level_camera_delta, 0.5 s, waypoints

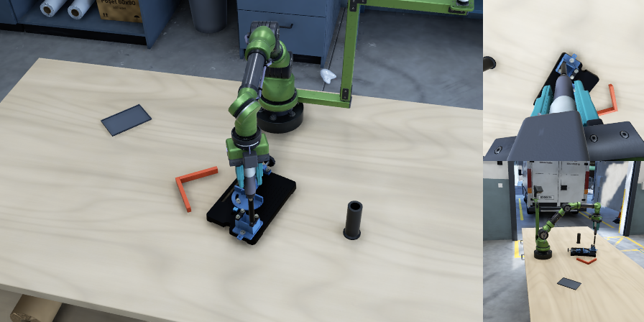R -34 1046 1005, 1 100 -4, -99 0 -17, 34. Camera 1287, -4 70 71, 100 5 0

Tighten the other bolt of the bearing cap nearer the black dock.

R499508500500500500466
